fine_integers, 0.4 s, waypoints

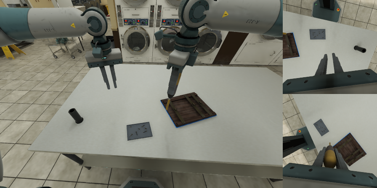R 473 -112 319, 0 0 -100, 87 -49 0, 35. L 521 168 284, 0 0 -100, -34 94 1, 21. Base. Camera 138 1 607, 72 4 -70, 5 -100 0
47325,-11191,31899,-27047,-15879,-6,3515,52110,16761,28439,5476,-30919,-78,2102,0,0,0

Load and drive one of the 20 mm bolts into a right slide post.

47350,-11052,32013,-27072,-15893,15,2518,52134,16895,28406,5472,-30911,-32,2102,-46,-4196,7
